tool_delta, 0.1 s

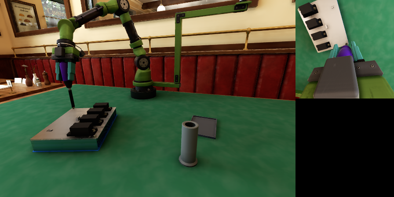R -351 96 611, -4 94 -35, -99 0 13, 41. Camera 283, -1 31 95, 100 4 0

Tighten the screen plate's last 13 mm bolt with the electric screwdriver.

R496504503500498500461
